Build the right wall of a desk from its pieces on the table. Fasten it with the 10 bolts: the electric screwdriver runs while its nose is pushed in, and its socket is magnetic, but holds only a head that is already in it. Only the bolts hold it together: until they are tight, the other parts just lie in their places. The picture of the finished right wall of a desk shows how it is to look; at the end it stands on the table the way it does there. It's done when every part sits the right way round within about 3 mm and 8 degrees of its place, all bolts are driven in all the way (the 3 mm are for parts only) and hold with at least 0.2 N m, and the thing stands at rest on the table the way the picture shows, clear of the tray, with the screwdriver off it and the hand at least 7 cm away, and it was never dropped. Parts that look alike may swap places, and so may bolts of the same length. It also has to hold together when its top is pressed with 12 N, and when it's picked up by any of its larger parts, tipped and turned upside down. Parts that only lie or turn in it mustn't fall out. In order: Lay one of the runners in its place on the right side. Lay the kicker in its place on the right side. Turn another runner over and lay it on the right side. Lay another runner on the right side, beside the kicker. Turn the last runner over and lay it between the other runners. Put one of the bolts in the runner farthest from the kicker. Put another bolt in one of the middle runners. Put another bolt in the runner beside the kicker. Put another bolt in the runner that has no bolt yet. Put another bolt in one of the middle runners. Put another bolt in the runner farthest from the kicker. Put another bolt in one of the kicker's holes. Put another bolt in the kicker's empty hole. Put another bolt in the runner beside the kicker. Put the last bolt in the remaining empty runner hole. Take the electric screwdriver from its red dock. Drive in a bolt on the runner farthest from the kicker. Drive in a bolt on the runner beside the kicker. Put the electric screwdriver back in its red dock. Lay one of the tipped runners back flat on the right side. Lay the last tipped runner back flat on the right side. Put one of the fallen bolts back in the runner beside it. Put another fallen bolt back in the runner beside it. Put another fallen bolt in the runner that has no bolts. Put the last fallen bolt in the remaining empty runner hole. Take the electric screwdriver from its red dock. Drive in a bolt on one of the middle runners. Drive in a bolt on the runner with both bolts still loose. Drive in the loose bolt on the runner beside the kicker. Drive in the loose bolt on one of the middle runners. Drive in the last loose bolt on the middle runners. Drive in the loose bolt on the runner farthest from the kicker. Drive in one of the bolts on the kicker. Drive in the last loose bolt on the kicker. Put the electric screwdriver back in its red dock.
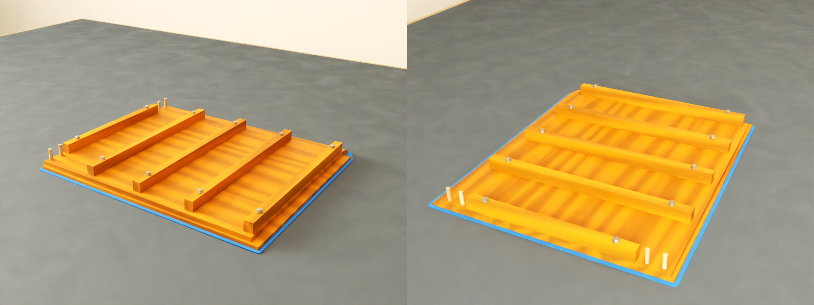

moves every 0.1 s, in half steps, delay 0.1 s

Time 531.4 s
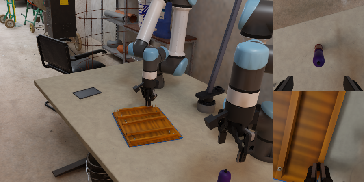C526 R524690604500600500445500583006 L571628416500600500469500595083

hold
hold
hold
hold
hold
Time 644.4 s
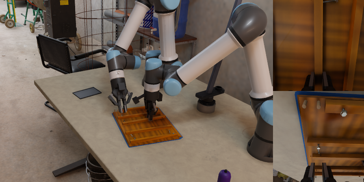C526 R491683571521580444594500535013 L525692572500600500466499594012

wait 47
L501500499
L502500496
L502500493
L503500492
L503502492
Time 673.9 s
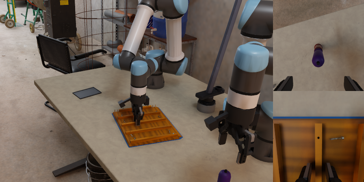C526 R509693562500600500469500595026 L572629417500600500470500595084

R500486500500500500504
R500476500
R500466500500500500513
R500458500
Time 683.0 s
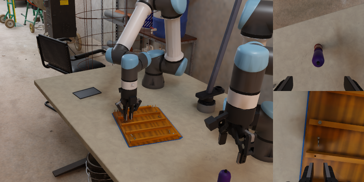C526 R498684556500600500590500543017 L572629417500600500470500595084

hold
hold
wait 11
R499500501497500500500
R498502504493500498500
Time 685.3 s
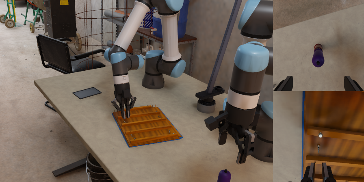C526 R495685563517592464590500543013 L572629417499600500470500595084

R490506519471500486500
R491508514479500489500
R494512508486500494500
R497516505493500495500
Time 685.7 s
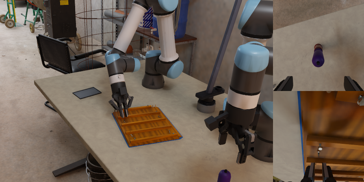C526 R493687567524581447591500542013 L572629417499600500470500595084

R500518503
R500516500
R500516500
R500516500
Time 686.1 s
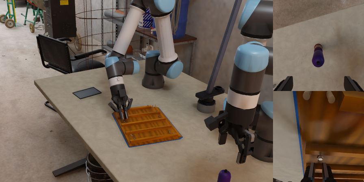C526 R493690567526580446591500542013 L572629417499600500470500595084

R500514500
R500510500
R500506500
R501504499
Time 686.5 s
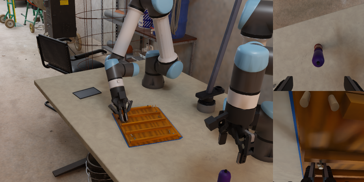C526 R493693567526580446591500543013 L572629417500600500470500595084

hold
hold
hold
hold
hold
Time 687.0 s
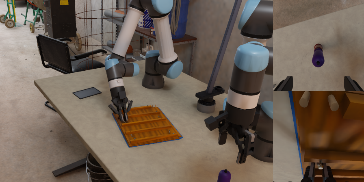C526 R493693567526580446591500542013 L572629417499600500470500595084

R501502499
R501500499
R500498497
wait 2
R500502500
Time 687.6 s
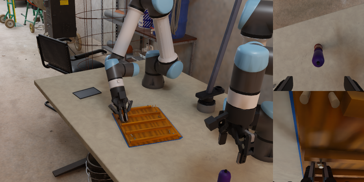C526 R493693567526580446591500542013 L572629417500600500470500595084

hold
hold
R500502500500500500487
hold
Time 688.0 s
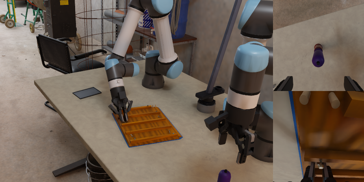C526 R493693567526580446591500542013 L572629417500600500470500595084

hold
hold
hold
hold
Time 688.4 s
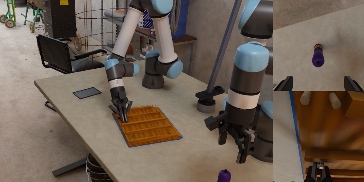C526 R493693567526580446591500542006 L572629417499600500470500595084

hold
hold
hold
hold
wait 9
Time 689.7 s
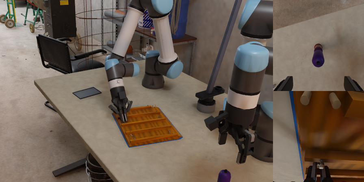C526 R493693567526580446591500542006 L572629417500600500470500595084

hold
R501498501
R501492501
R500480500
R500468500
R500460497504500502500
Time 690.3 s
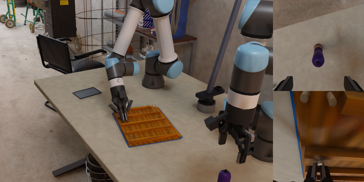C526 R493691567526580446591500542006 L572629417500600500470500595084

R500458494510500505500
R500466494518500508500
R502476493523502511500
R505486490529504514500
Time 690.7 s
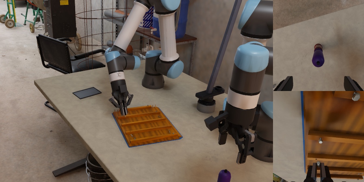C526 R493683566523584451591500542006 L572629417500600500470500595084

R503490489533504516500
R502492487535504515500
R502492487535504515500
R503492489536502516500
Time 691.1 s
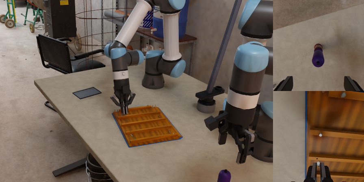C526 R494680564513595472592499540006 L572629417500600500470500595084

R503490489536502516500
R503492489533504516500
R505494488533504513500
R505492488535502515500
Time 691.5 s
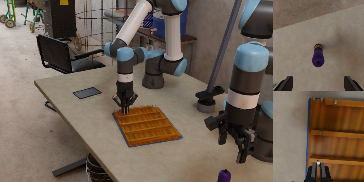C526 R494679562501600497593500538006 L572629417500600500470500595084

R503492489535502515500
R503492489536504513500
R503492489535504512500
R503492489535502512500
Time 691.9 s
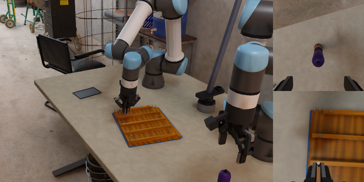C526 R495677559491597523594500535006 L572629417500600500470500595084

R503492489535502512500
R503492489536504513500
R503492489536504513500
R503496489535504512500
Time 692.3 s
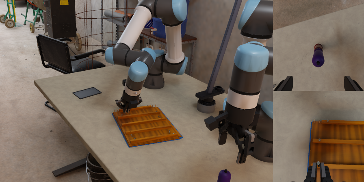C526 R496674557483586547594500534006 L572629417500600500470500595084

R505502490532504509500
R503510495526504509500
R502520496519502507500
R500524497513500502500
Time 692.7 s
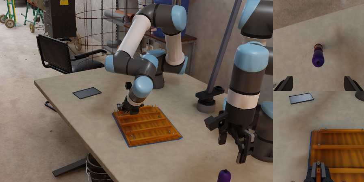C526 R496674555478572566595500531006 L572629417500600500470500595084

R500522500506502500500
R500514500
hold
R500502500
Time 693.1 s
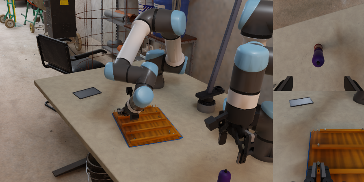C526 R496678554478568570595500531006 L572629417500600500470500595084

hold
hold
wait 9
R500504500
R500510500
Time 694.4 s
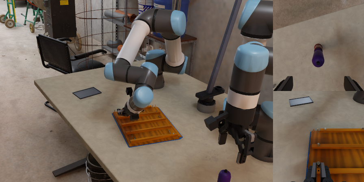C526 R496679554478568570595500530006 L572629417500600500470500595084

R500518500
R499528499
R499534499
R500534500
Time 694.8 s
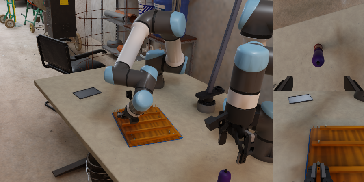C526 R496683554478568570595500530006 L572629417500600500470500595084

R500526500
R500518500
R500512500
R500508500
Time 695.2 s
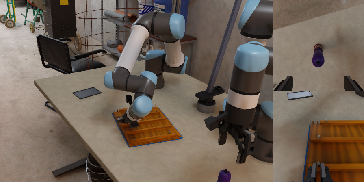C526 R496689554478568570595500530006 L572629417499600500470500595084

hold
hold
hold
hold
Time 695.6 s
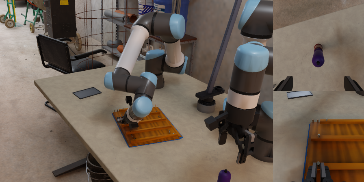C526 R496689554478568570595500530006 L572629417500600500470500595084

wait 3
R500502500
R500504500
R500506500
R500508500500500500514
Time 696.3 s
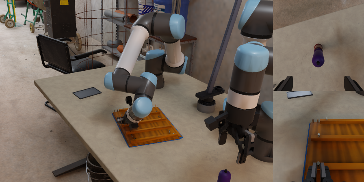C526 R496690554478568570595500530006 L572629417500600500470500595084

R500506500500500500507
hold
hold
hold
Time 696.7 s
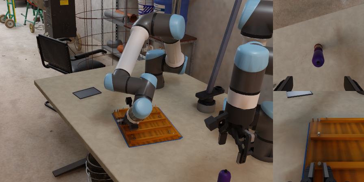C526 R496691554478568570595500530013 L572629417500600500470500595084

hold
hold
hold
hold
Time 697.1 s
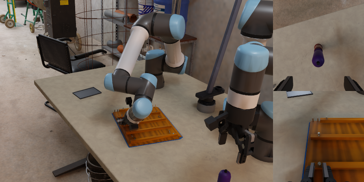C526 R496691554478568570595500530013 L572629417500600500470500595084

hold
hold
hold
hold
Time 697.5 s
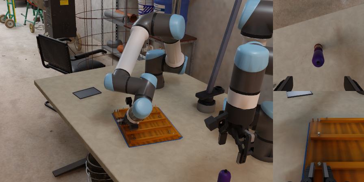C526 R496691554478568570595500530013 L572629417500600500470500595084

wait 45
R500496497
R500488497
R503478497
R506468495497498500500
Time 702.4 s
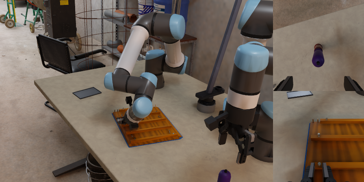C526 R496689554478568570595500530013 L572629417500600500470500595084

R514466495493496498500
R525468502490494495500
R538476512485490495500
R550484520478486493500
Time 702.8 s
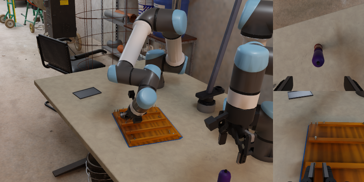C526 R501682554477572565594500534013 L572629417500600500470500595084

R559492525474484489500
R565496525471484486500
R565498525471484486500
R566498527471484486500
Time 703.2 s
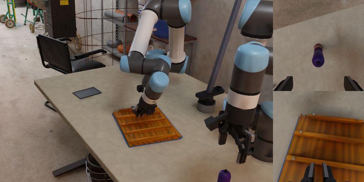C526 R514681559477585547589500545013 L572629417499600500470500595084

R565498528473484484500
R564496526471482483500
R561498529473484481500
R562498531474484480500
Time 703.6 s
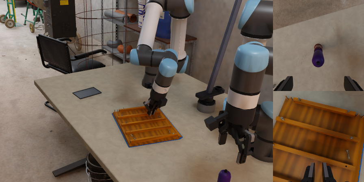C526 R528681565482595525583500556013 L572629417499600500470500595084

R562500528474484480500
R562502528477484480500
R552508523481486482500
R539512516485490486500
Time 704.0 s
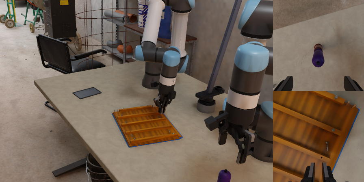C526 R542681571494600506575500566013 L572629417499600500470500595084

R524514508492494491500
R511514503496498496500
R504510502
hold
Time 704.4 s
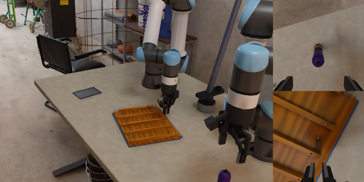C526 R546684573499600500573500569013 L572629417499600500470500595084

R500500500
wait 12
R499500501497498497500
R497502503493498493500
R493504507488498487500
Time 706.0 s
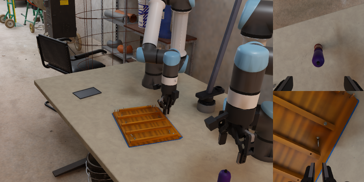C526 R546684573500600499572500569013 L572629417500600500470500595084

R487504512481498482500
R484504515477498477500
R484504515476498476500
R483504517475496474500
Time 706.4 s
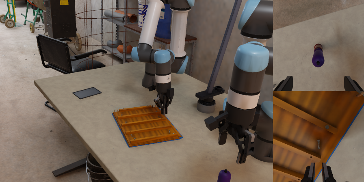C526 R544685575513598487572500570013 L572629417499600500470500595084

R483504517475496474500
R483506517475496474500
R484506515477496475500
R486506515480498478500
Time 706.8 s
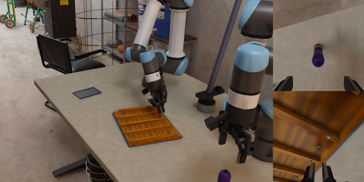C526 R540686578532590469570500572013 L572629417499600500470500595084

R489508512484498482500
R494512508491498490500
R497516503496500496500
R500518500
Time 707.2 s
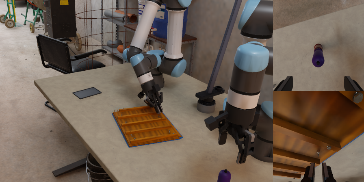C526 R538687581543580459568500573013 L572629417499600500470500595084

R500518500
R500516500
R501516501
R500514500
